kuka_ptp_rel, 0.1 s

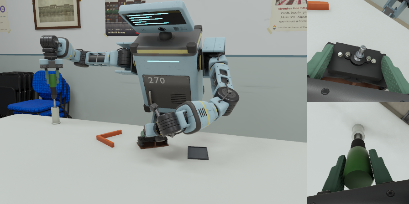R joints 130 103 -83 110 -86 108 141, 313 -578 235, 0 0 -100, -71 70 0, 37. L joints 87 17 -67 60 119 -101 78, 455 41 52, -72 -53 -46, -59 81 0, 79. Torso joints 382. Base. Camera 1408 363 397, -93 -31 -20, -32 95 0

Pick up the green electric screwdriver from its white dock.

R: PTP_REL {A1 0.44, A2 -1.22, A3 2.14, A4 -0.54, A5 0.88, A6 2.46, A7 0.44}
R: GRIP(0.0)
L: GRIP(64.4)
